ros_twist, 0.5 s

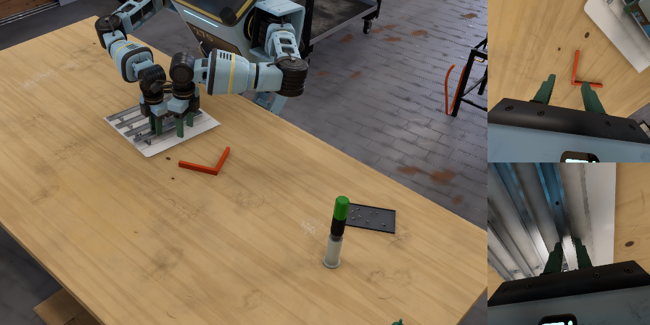R 466 82 790, -1 0 -100, 11 99 0, 24. L 525 300 941, 0 0 -100, -94 -34 0, 50. Base. Camera 1497 1420 2036, -57 -52 -64, -69 73 3

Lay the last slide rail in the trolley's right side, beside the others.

right_twist: {linear: {x: 0.001, y: 0.000, z: -0.013}, angular: {x: 0.00, y: 0.00, z: 0.00}}
right_gripper: {position: 0.000}
left_twist: {linear: {x: 0.000, y: 0.000, z: 0.000}, angular: {x: 0.00, y: 0.00, z: 0.00}}
left_gripper: {position: 0.050}
cmd_vel: {linear: {x: 0.000, y: 0.000}, angular: {z: 0.000}}
